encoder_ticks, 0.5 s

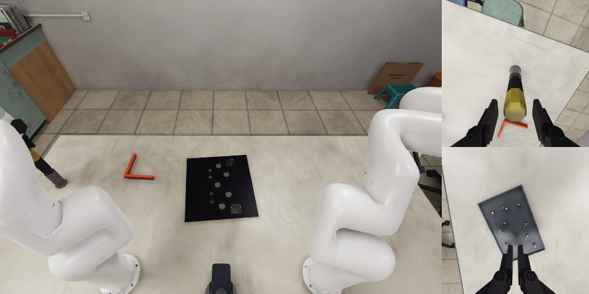R joints -14 35 -35 101 16 56 127, 448 -719 75, -14 0 -99, 2 100 0, 7. L joints -39 7 -8 108 1 65 -120, 408 700 231, 0 0 -100, 95 31 0, 54. Camera -82 0 806, 66 0 -75, 0 -100 0
1891,2447,1655,3197,2233,2688,3494,7,1601,2131,1958,3274,2060,2790,686,54

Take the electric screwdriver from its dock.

1891,2447,1655,3197,2233,2688,3494,9,1530,2152,2032,3323,2051,2716,693,54
